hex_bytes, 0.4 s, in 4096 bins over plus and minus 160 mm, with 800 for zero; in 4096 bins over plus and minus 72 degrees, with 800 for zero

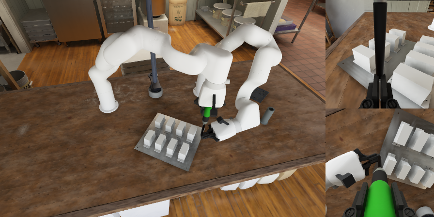R 202 589 567, 0 100 0, -100 0 9, 34. L 226 783 573, -95 24 -21, -22 0 98, 2. Camera 1624, 0 71 70, 100 0 0

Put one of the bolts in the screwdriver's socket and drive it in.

800800800800800800FFF7D98067337FC7F17F9E61
